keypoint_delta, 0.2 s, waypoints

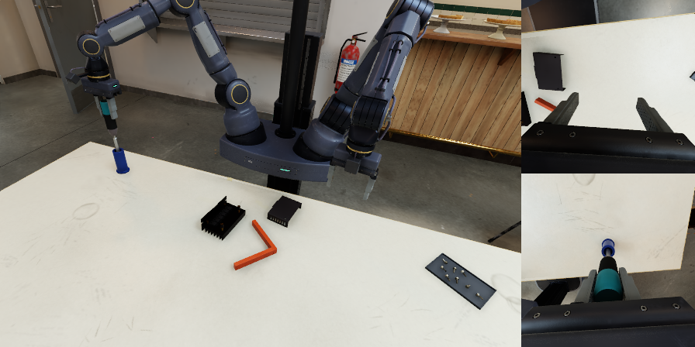R -496 425 918, 0 100 0, -94 0 33, 34. L 273 477 630, 0 100 -1, 87 -1 -50, 92. Base. Camera 1420, 3 57 82, 100 -6 0

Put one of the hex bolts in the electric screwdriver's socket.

R499463501491501501510501495 L502465500497501502497498502 B500501500
